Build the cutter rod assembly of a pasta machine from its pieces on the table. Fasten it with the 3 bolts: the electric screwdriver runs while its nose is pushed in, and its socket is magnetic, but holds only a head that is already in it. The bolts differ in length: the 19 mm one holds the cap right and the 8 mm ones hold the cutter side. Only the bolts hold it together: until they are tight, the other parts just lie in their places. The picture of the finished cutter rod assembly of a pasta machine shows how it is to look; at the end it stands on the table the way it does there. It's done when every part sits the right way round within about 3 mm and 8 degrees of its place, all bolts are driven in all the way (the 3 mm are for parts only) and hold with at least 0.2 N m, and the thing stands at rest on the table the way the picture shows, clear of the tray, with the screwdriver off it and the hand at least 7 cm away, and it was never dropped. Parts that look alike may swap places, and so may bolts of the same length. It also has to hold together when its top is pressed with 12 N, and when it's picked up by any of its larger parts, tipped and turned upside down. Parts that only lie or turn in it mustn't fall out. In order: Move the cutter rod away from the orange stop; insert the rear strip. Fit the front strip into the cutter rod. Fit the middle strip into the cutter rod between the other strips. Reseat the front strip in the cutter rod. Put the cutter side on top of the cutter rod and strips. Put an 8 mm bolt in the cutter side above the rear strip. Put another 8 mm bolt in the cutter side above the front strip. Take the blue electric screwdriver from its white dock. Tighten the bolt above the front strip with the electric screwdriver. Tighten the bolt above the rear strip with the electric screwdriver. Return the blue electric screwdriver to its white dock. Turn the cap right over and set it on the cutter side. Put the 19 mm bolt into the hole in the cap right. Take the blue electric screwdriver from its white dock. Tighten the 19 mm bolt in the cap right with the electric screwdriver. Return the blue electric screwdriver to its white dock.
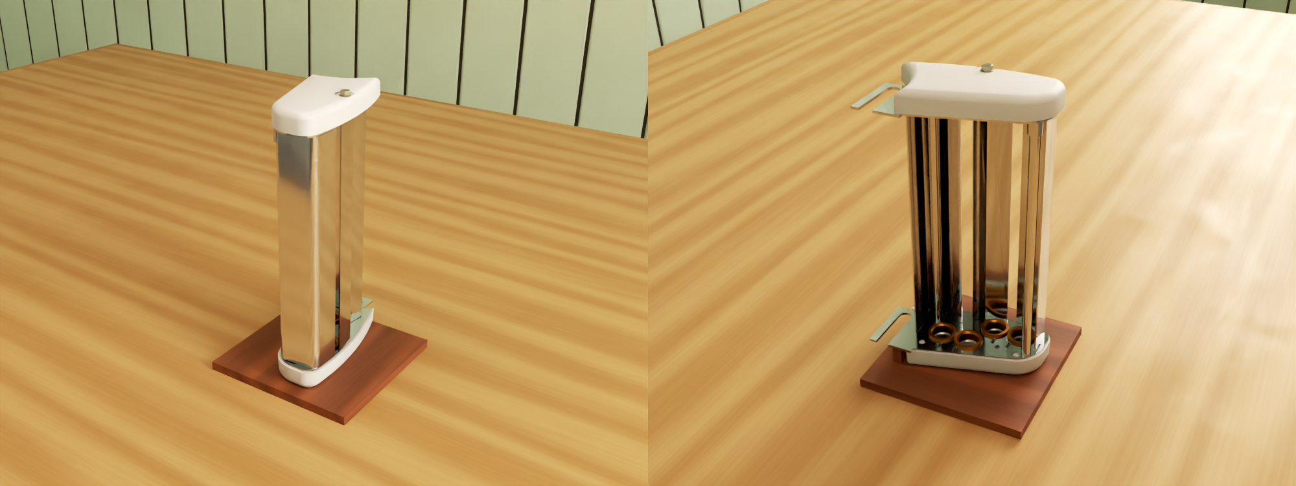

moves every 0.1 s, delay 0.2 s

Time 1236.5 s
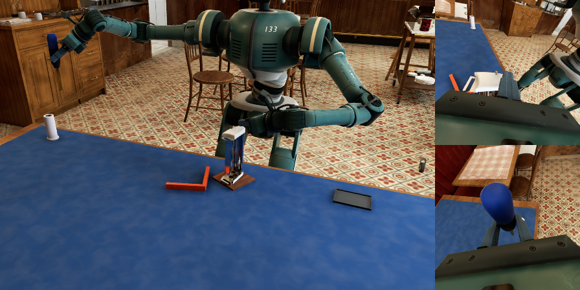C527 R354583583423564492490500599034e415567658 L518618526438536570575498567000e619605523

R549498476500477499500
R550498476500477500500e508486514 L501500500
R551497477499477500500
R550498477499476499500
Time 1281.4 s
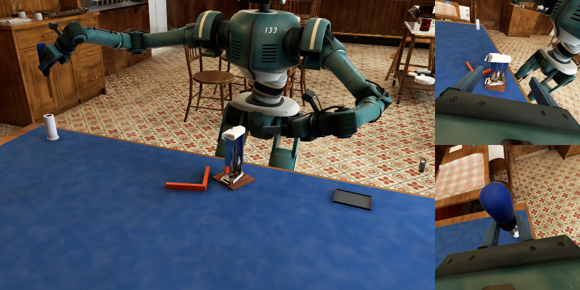C527 R329596595429564528537501593034e412578639 L544608498439535571575498566100e622597519

R496542501
R499539499
R501537499
R501535500
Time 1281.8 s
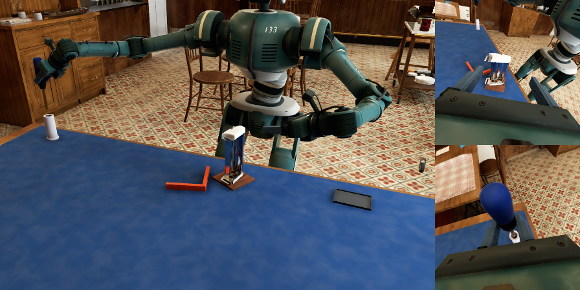C527 R325612597430564531541501591034e413584637 L544608498439535571575498566100e622597519

R501533499
R501532499
R501530500
R501527500
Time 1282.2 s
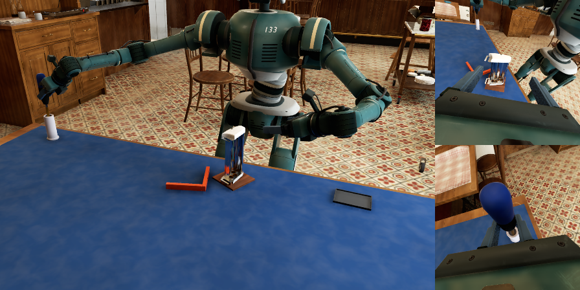C527 R325627597430565531541501591034e414589636 L544608498439535571575498566100e622597519

R501523499
R500516500
R500509500
R500503500
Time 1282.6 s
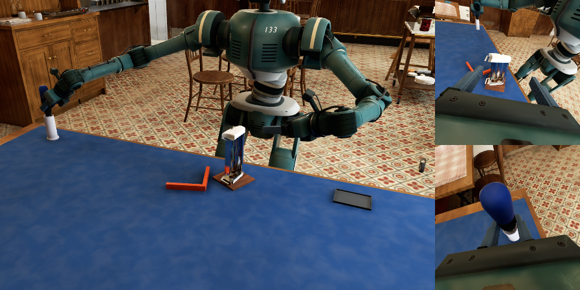C527 R325638597430565531541501591034e416593634 L544608498439535571575498566100e622597519

R501500500
hold
hold
hold
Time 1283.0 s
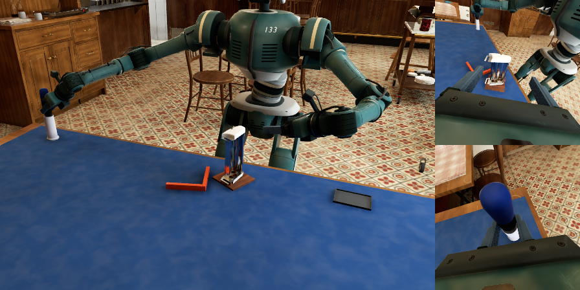C527 R325639597430564531541501591034e416593634 L544608498439535571575498566100e622597519

hold
hold
R500500500501501500522
hold
R501500499500500500500
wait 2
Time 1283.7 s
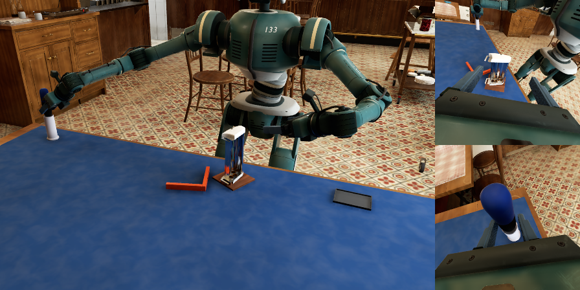C527 R325639597430564532542500591053e416593633 L544608498439535571575498566100e622597519

hold
R502500499
R508498496
R514496493
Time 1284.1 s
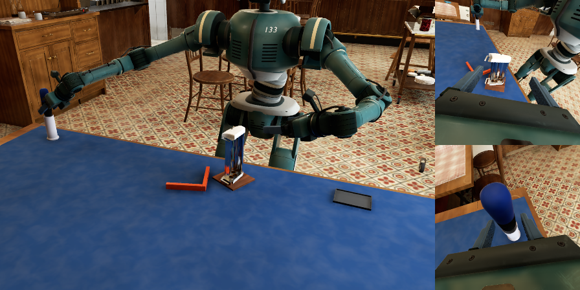C527 R326639597430564531541501591056e416593634 L544608498439535571575498566100e622597519

R518494492e499495508
R520494491
R522494490
R523492489
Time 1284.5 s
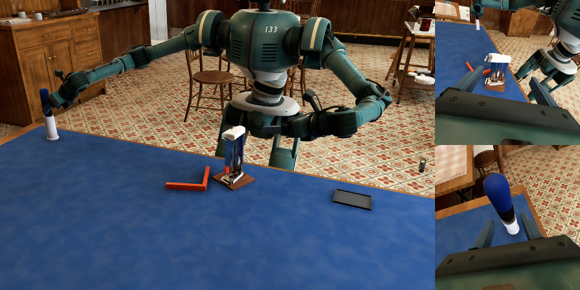C527 R333636593430564531541501591056e416592637 L544608498439535571575498566100e622596519

R522488489
R521486490500500499500
R519487491
R516489492
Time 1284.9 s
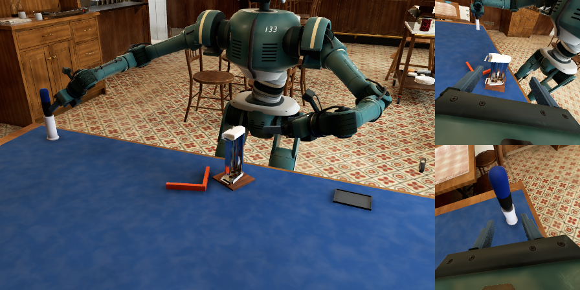C527 R343632588430564531541501591056e416591639 L544608498439535571575498566100e622596519

R513491494
R509493496
R504496498
R501499499500500501500
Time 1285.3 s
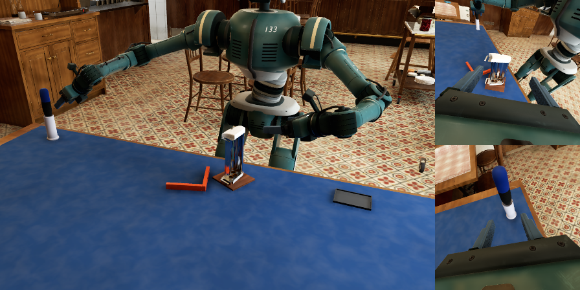C527 R348628586430565531541501591056e415591639 L544608498439535571575498566100e622596519

hold
hold
hold
hold
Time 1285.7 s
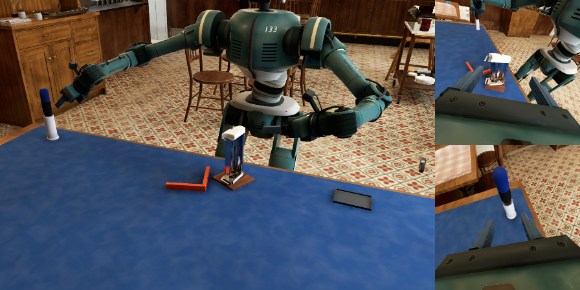C527 R349627586430564531541501591056e415591639 L544608498439535571575498566100e622596519

hold
hold
hold
hold
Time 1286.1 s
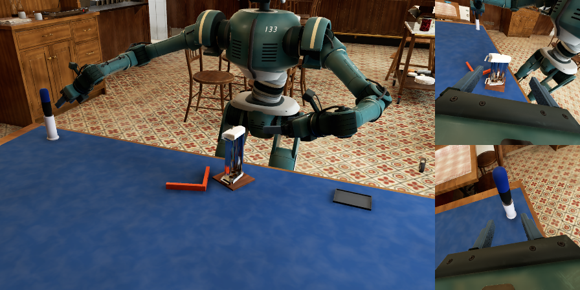C527 R349628586430564531541501591056e415591639 L544608498439535571575498566100e622596519

hold
hold
hold
hold
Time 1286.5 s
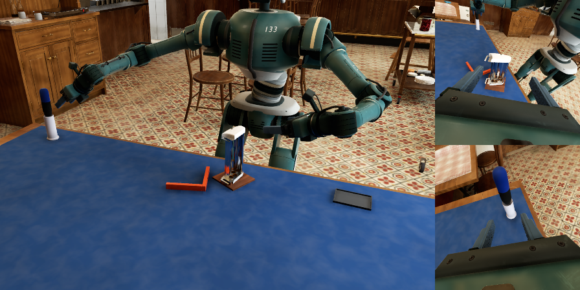C527 R349628586430564531541501591056e415591639 L544608498439535571575498566100e622596520

done
